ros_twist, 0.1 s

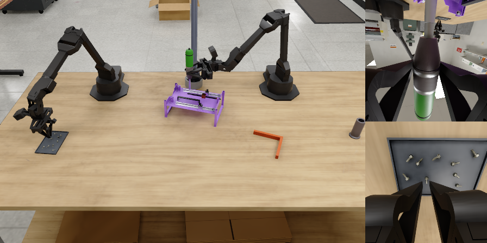R 464 -668 26, -1 0 -100, 100 -3 -1, 11. L 182 -34 196, 23 -97 2, 97 23 -1, 36. Camera 1519 -42 956, -78 -1 -63, -1 100 -1

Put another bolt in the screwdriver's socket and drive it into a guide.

right_twist: {linear: {x: 0.001, y: 0.003, z: -0.051}, angular: {x: 0.00, y: 0.00, z: 0.00}}
right_gripper: {position: 0.011}
left_twist: {linear: {x: -0.003, y: 0.014, z: 0.101}, angular: {x: -0.19, y: -0.05, z: 0.00}}
left_gripper: {position: 0.026}
